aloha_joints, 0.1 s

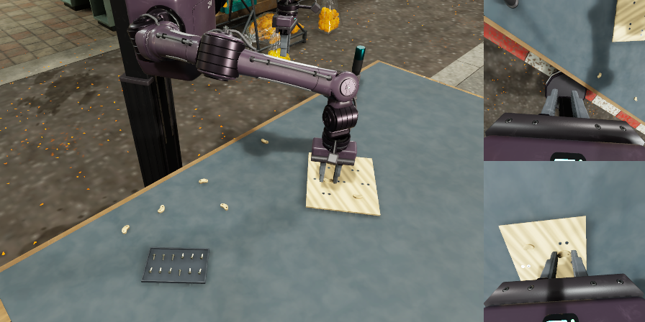R joints 103 33 -123 68 -68 22 29, 596 -270 63, 0 5 -100, -99 -13 -1, 26. L joints 147 36 -122 127 -62 38 0, 370 112 245, 1 -7 -100, 1 -100 7, 26. Torso joints 640. Base. Camera 617 -1091 772, -24 73 -64, 95 31 -1
[2.573, 0.627, -2.127, 2.224, -1.074, 0.666, 0.005, 0.24, 1.802, 0.572, -2.148, 1.183, -1.186, 0.388, 0.499, 0.24, 0.640, 0.000, 0.000, 0.000]

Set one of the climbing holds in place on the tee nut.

[2.599, 0.586, -2.124, 2.227, -1.122, 0.697, -0.008, 0.24, 1.755, 0.539, -2.164, 1.153, -1.160, 0.344, 0.501, 0.21, 0.640, 0.000, 0.000, 0.000]
